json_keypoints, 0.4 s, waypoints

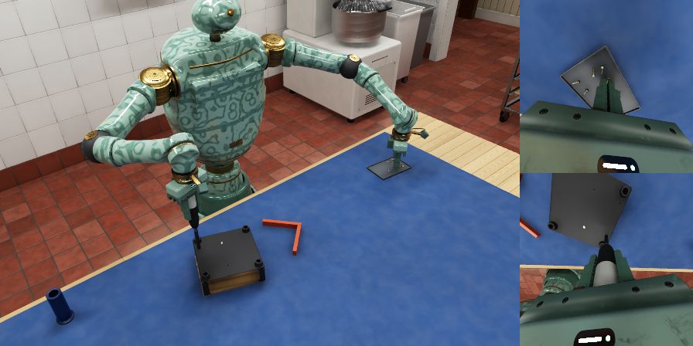R 487 -361 216, 0 0 -100, 26 -96 0, 30. L 532 492 23, 0 0 -100, 63 -78 0, 2. Base. Camera 1365 -722 1008, -67 46 -59, 59 81 -5
{"right": {"points": [487.3, -361.4, 336.2, 480.6, -337.4, 216.2, 493.6, -385.5, 216.2]}, "left": {"points": [532.6, 491.9, 142.8, 539.0, 483.4, 22.7, 525.4, 500.4, 22.8]}, "base": [0.0, 0.0, 0.000]}

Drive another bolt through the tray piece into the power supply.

{"right": {"points": [484.5, -320.4, 379.0, 480.7, -311.0, 259.0, 487.7, -329.8, 259.0]}, "left": {"points": [511.9, 452.8, 186.3, 530.9, 440.6, 68.1, 519.8, 457.1, 66.3]}}
